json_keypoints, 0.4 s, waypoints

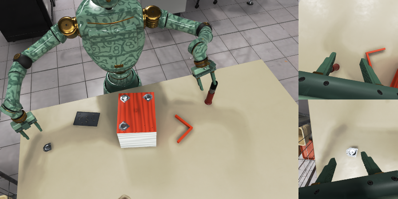R 543 -517 109, 21 13 -97, -49 87 1, 64. L 549 443 293, 46 26 -85, 17 -96 -21, 62. Base. Camera 1224 14 1219, -57 10 -82, 19 98 -2
{"right": {"points": [517.6, -532.1, 225.4, 563.8, -553.7, 108.9, 522.2, -480.3, 109.4]}, "left": {"points": [493.9, 411.6, 395.0, 555.6, 403.3, 284.4, 541.8, 482.7, 301.4]}, "base": [0.0, 0.0, 0.000]}

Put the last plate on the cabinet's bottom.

{"right": {"points": [516.7, -532.5, 225.9, 563.1, -554.1, 109.5, 521.4, -480.7, 109.8]}, "left": {"points": [493.3, 411.4, 395.4, 555.0, 403.1, 284.9, 541.2, 482.4, 301.9]}, "base": [2.9, -10.3, 0.099]}
